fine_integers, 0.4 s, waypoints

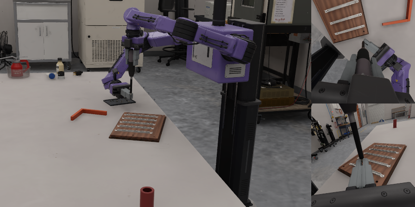R 459 -98 94, -18 98 -9, 98 18 -1, 3. L 455 -87 261, 1 0 -100, 57 -82 1, 32. Base. Camera 1130 1771 667, -38 -88 -29, -92 39 4
45915,-9771,9447,-11428,-13588,-10328,282,45511,-8663,26133,29925,9365,163,3187,0,0,0

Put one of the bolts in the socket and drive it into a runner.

45887,-9473,9429,-10015,-11880,-11310,542,45455,-8635,26097,29936,9368,140,2188,-4,1,4
